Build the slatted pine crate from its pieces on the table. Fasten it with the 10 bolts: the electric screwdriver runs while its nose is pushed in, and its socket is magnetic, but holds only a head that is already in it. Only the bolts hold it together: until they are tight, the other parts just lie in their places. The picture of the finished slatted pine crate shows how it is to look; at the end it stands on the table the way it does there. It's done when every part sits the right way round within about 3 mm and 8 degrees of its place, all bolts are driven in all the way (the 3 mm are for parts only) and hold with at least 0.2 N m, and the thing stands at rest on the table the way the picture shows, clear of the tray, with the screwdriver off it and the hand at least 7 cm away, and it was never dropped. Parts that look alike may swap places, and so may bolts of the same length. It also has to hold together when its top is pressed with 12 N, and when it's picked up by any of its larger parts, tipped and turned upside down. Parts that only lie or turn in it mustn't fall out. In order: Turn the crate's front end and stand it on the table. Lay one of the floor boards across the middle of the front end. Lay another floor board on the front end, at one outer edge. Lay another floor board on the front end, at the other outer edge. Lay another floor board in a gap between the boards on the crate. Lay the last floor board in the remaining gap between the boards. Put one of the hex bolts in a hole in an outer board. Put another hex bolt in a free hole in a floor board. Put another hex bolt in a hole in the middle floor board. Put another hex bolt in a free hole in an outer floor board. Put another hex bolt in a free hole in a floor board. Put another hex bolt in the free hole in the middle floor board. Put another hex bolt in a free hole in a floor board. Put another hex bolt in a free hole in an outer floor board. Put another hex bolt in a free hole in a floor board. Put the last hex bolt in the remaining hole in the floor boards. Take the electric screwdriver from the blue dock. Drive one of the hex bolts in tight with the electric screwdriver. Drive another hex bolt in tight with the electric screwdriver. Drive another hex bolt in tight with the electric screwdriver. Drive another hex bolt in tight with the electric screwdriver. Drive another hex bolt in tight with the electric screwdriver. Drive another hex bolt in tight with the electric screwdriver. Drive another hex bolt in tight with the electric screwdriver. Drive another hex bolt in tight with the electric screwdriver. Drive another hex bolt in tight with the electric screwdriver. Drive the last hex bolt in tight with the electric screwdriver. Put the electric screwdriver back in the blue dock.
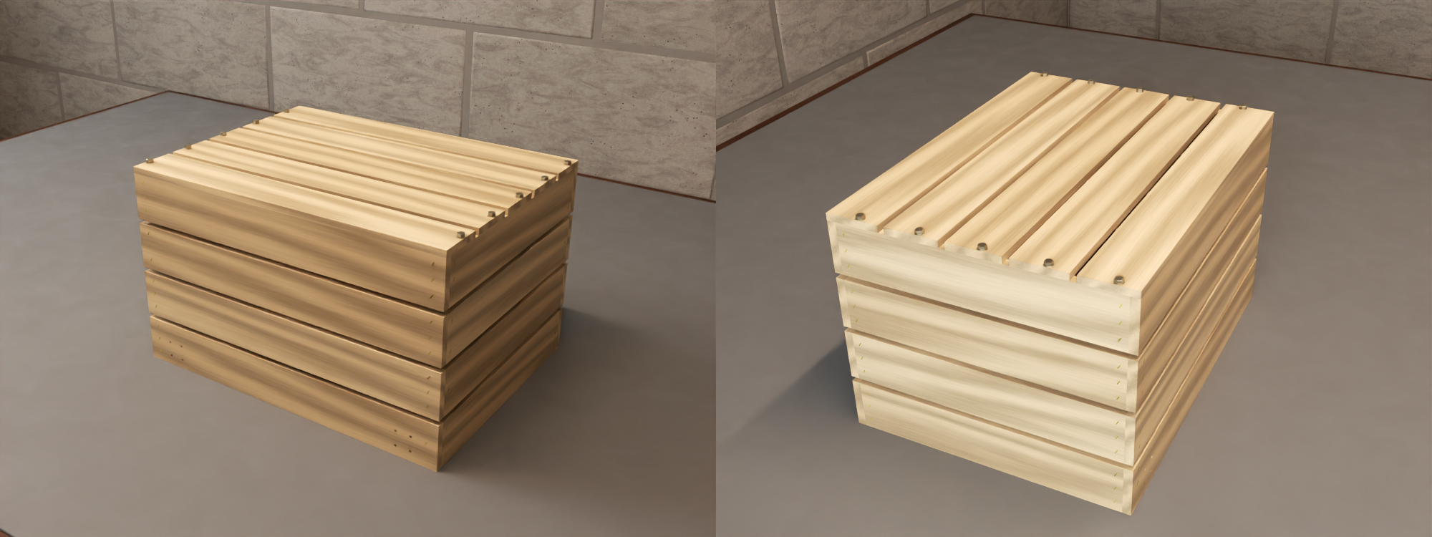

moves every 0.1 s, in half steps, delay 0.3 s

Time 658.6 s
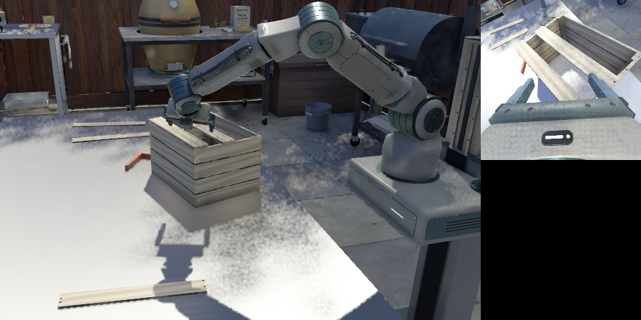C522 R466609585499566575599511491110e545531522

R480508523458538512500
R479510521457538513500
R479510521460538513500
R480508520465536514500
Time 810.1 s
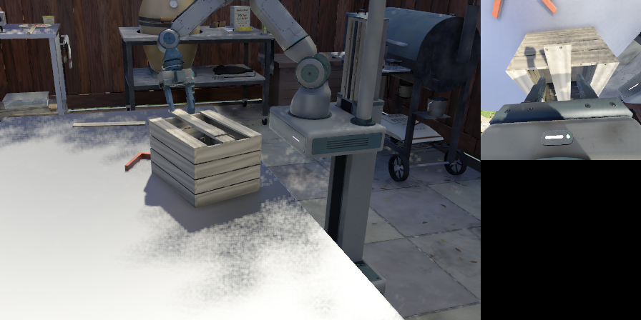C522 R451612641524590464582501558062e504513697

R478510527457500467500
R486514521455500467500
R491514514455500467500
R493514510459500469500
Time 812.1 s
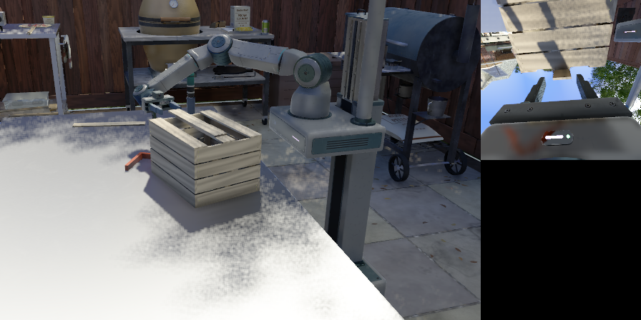C522 R441618656557500418582501557062e481575726

hold
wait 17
R503500498
R508502491
R515502481
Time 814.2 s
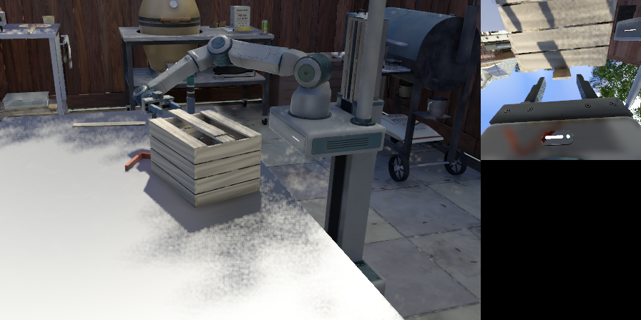C522 R440618656557499418582500557062e480576726

R525502471
R529502465
R524502472498502501500
R517500479
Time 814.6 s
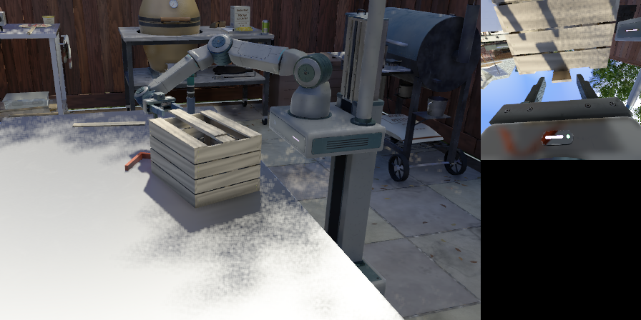C522 R443619653557499418582500557062e481575726

R512500486
R508500491
R505500494
hold
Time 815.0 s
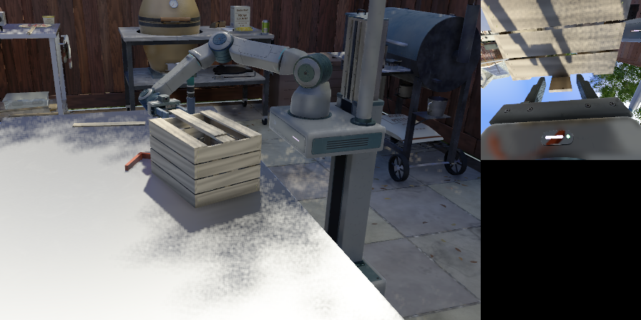C522 R447619648556499417583501556062e481573727

hold
R502500499500500500460
R502500499500500500460
R500500500500500500460
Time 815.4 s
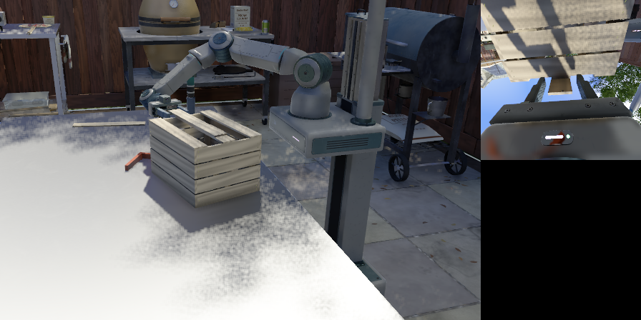C522 R448619646556499417583501556062e482573727

R498500501500500500490
R500500500500500500490
R500500500500500500490
hold
hold
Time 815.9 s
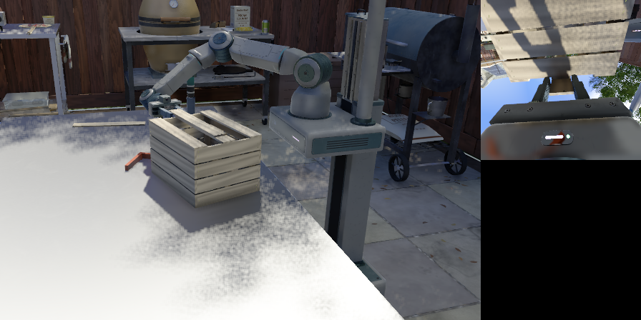C522 R448619646556499417583501556042e482573727

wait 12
R500498500
R500488500
R500476500502500499500
R500464500505500494500
R499458498510500487500e504462492
R499460498517498477500
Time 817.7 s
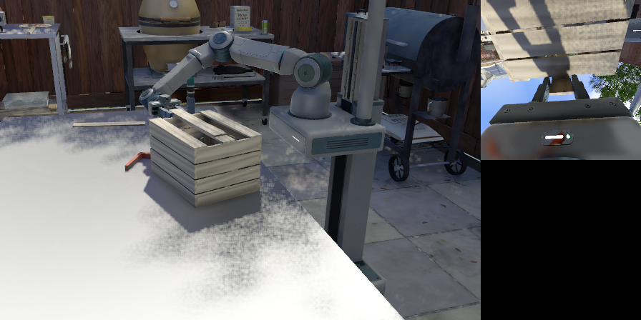C522 R448619646556499417583501556042e482572727

R499468498525498463500
R500478497530500457500
R501484494533500455500
R500490490533500455500
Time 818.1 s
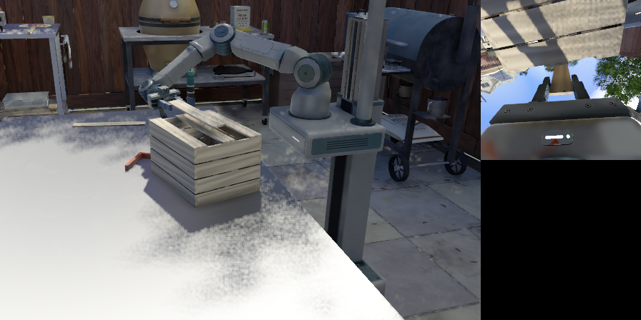C522 R448610646557500418582488556042e483565726

R497494487533500455500
R497496487533500455500
R497498487535500453500
R497500487535500453500
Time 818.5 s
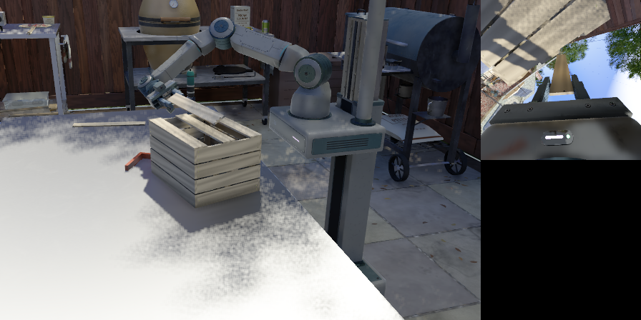C522 R448606645557499418571450549042e482559722

R496500485533500455500
R497500487533500455500
R497498487535498453500
R499498488535498453500
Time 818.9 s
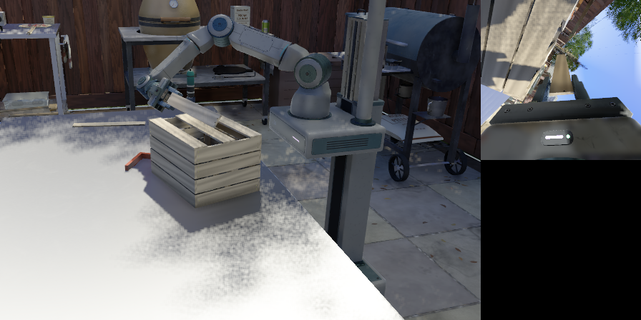C522 R447606642557500418550421535042e481556716

R497500487533500455500
R499500488533500455500
R499500488535500453500
R499500488535500453500
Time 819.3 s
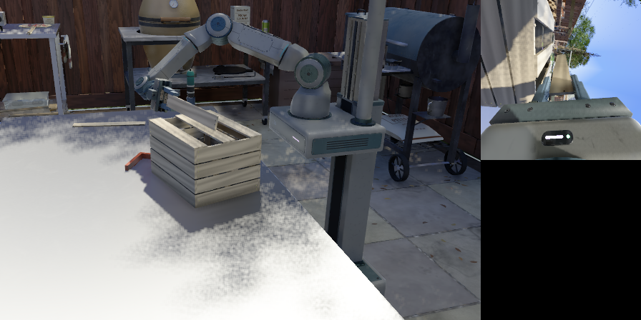C522 R446606639557500418514401510042e479554710

R497500490533500455500
R497500490533500455500
R497500490535500453500
R499500488535500453500
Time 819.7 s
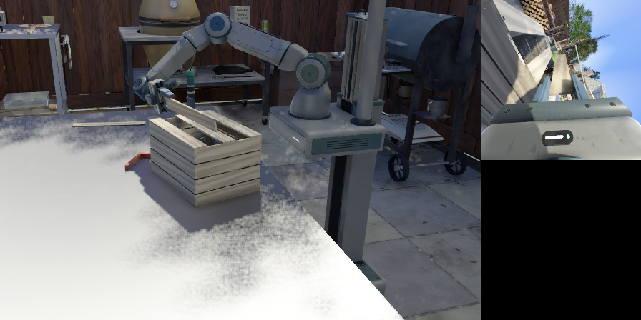C522 R446606637557500418479403485042e479552705

R499500488535500453500
R499500488533500455500
R498502491533500455500
R498502491533500455500
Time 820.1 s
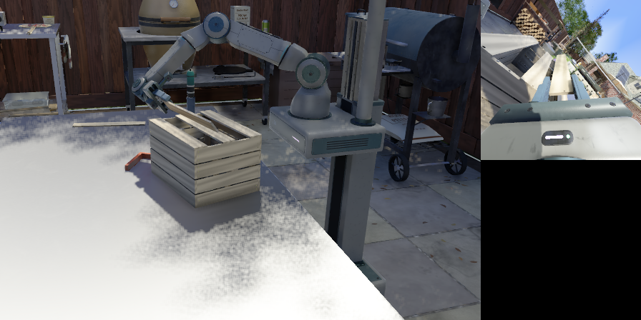C522 R445606635558500418448423463042e478552700

R498502491533500455500
R500504493530500460500
R500506493525500466500
R499508496521500474500
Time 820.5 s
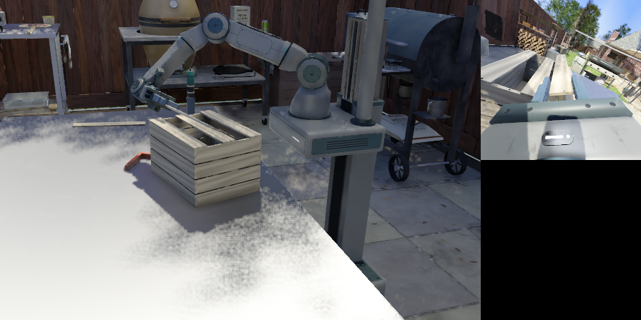C522 R445607632558499418426457448042e477551696

R499512496517500479500
R500516497511500484500
R500520497507500490500
R499516498504500495500
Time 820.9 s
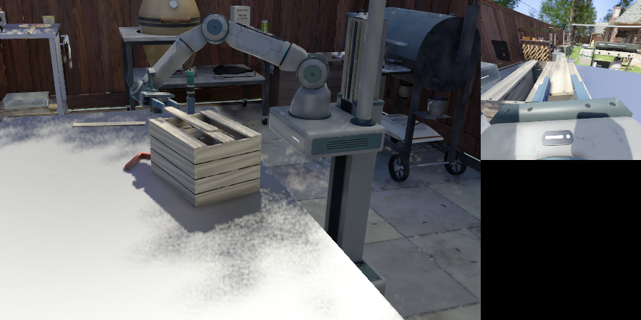C522 R445608631558500418419488443042e477552693

R499512498
R500508500
R500504500
hold
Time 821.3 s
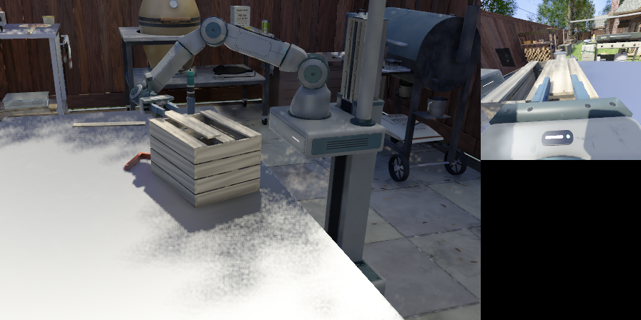C522 R444612630558500418418498442042e476554692

R500500500
hold
hold
hold
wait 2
